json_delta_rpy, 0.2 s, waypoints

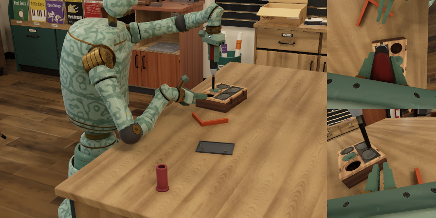R 516 16 108, 79 56 -25, 58 -82 0, 9. L 560 76 272, 0 0 -100, -65 76 0, 31. Base. Camera 593 -1972 855, -12 92 -38, 99 12 -3

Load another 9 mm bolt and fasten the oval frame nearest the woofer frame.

{"right": {"position": {"x": -3.8, "y": -10.5, "z": 0.0}, "rotation": {"roll": 2.1, "pitch": 2.7, "yaw": -1.5}, "grip": 0.11}, "left": {"position": {"x": 25.0, "y": 43.3, "z": 0.0}, "rotation": {"roll": 0.0, "pitch": 0.0, "yaw": 12.0}, "grip": 0.17}, "base": {"forward": -0.2, "left": -0.1, "turn_left": 0.0}}
